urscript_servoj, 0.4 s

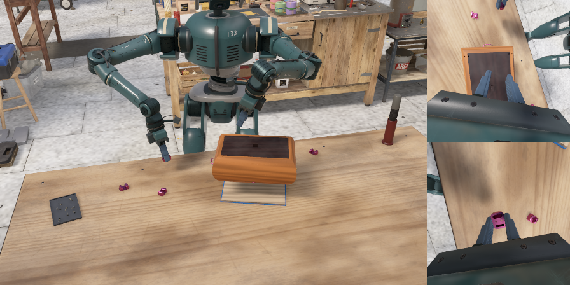R joints 86 52 -112 108 -102 51 -57, 448 -189 73, 16 23 -96, 88 41 25, 25. L joints 87 25 -71 67 102 -102 116, 534 109 290, -19 -31 -93, -94 34 8, 32. Torso joints 399. Base. Camera 1817 116 994, -85 -7 -53, -7 100 -3
servoj([1.4982, 0.9090, -1.9510, 1.8865, -1.7789, 0.8821, -0.9882]) # right
rq_move(198) # right
servoj([1.5230, 0.4381, -1.2361, 1.1632, 1.7785, -1.7749, 2.0222]) # left
rq_move(180) # left
set_torso([0.399])
set_base([0.000, 0.000, 0.0000])

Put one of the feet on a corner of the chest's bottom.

servoj([1.4501, 1.1002, -1.8573, 2.0247, -1.7764, 0.4379, -1.3705]) # right
rq_move(252) # right
servoj([1.4031, 0.2682, -1.0361, 0.8976, 2.0302, -1.7796, 1.6321]) # left
rq_move(155) # left
set_torso([0.404])
set_base([0.000, 0.000, 0.0001])
